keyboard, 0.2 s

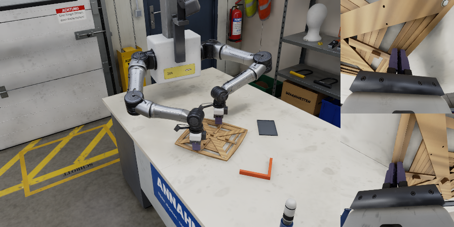R 78 870 1134, 0 100 1, 20 -1 98, 5. L 223 869 1361, 0 100 0, 20 0 98, 5. Base. Camera 896, -3 51 86, 100 6 0

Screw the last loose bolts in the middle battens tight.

R> d1 w1 e3 x3 L> w1 e3
